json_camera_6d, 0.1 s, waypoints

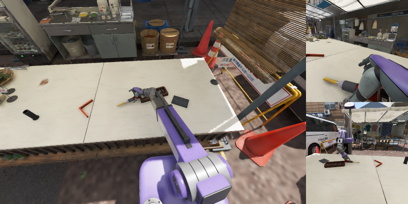R -185 -53 1043, -61 55 57, -44 -84 34, 65, tips 15 -10 122, 16 103 119, 6 38 90, -9 33 84, -19 33 73. Base. Head -5 54. Camera 1653, 0 -59 -81
{"arm": {"position": [-0.185, -0.053, 1.043], "rotation": [-0.662, 0.044, -0.748, -0.436, -0.835, 0.336], "gripper": 0.065, "thumb": [0.015, -0.010, 0.122], "index": [0.016, 0.103, 0.119], "middle": [0.006, 0.038, 0.090], "ring": [-0.009, 0.033, 0.084], "little": [-0.019, 0.033, 0.073]}, "base": [0.000, 0.000, 0.000], "head": [-0.088, 0.942]}

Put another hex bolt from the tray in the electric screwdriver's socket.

{"arm": {"position": [-0.185, -0.054, 1.042], "rotation": [-0.662, 0.044, -0.748, -0.435, -0.836, 0.336], "gripper": 0.065, "thumb": [0.015, -0.009, 0.122], "index": [0.016, 0.103, 0.119], "middle": [0.006, 0.036, 0.087], "ring": [-0.009, 0.031, 0.078], "little": [-0.018, 0.032, 0.071]}, "base": [0.000, -0.001, 0.000], "head": [-0.088, 0.942]}
